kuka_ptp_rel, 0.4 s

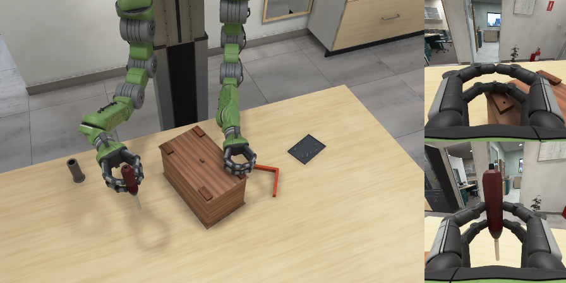R joints 31 5 66 49 81 -62 58, 728 -378 1145, 97 26 1, 26 -96 -5, 23, tips 19 -21 145, 18 18 144, -18 19 144, -18 -20 144. L joints -24 -15 60 58 -36 -24 137, 700 -11 979, 98 -17 -4, -17 -98 0, 0, tips 18 7 130, 18 -6 129, -18 -7 129, -18 6 130. Torso joints 625. Base. Camera 1341 -361 1988, -61 23 -76, 34 94 0

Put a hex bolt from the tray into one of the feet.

R: PTP_REL {A1 0.00, A2 -0.07, A3 0.98, A4 -0.85, A5 -0.04, A6 -0.03, A7 0.09}
R: GRIP(8.1)
L: PTP_REL {A1 0.00, A2 0.43, A3 -0.84, A4 1.24, A5 1.66, A6 -0.72, A7 -1.38}
SET_torso({t1 -3.0})
